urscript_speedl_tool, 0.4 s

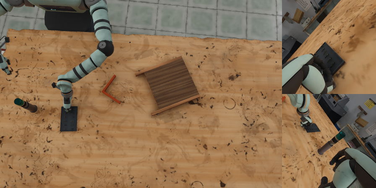R -710 1293 478, 1 100 0, 28 0 -96, 21, tips 14 16 90, 14 63 91, 5 37 63. L -418 1466 299, 0 100 -1, -1 1 100, 0, tips 15 -35 88, 16 -47 91, 6 -37 54. Base. Camera 1466, 1 97 25, 100 -1 0

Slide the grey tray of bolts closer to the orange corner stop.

speedl(in_tool([0.000, 0.000, 0.000, 0.00, 0.00, 0.00]), a=5) # right
rq_move(187) # right
set_thumb([0.000, 0.000, 0.000]) # right
set_index([0.000, 0.000, 0.000]) # right
set_middle([0.000, 0.000, 0.000]) # right
speedl(in_tool([0.000, 0.056, 0.002, 0.00, 0.00, 0.00]), a=5) # left
rq_move(255) # left
set_thumb([0.000, 0.000, 0.000]) # left
set_index([0.000, 0.000, 0.000]) # left
set_middle([0.000, -0.003, -0.003]) # left
set_base([0.000, 0.000, 0.000])
